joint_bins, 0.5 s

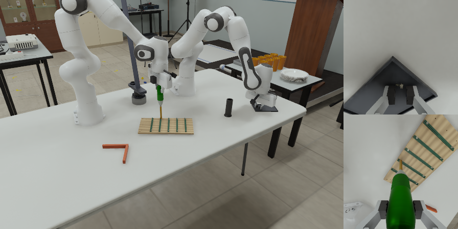R joints 31 -10 25 148 4 43 -38, 305 -12 213, 1 -4 -100, 100 0 1, 36. L joints -6 34 -19 128 29 22 50, 521 614 16, 0 0 -100, -98 -18 0, 15. Camera 1429 -676 786, -73 48 -49, 55 83 0

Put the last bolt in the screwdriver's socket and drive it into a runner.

128 129 128 129 127 125 129 1 128 128 128 128 128 128 128 49
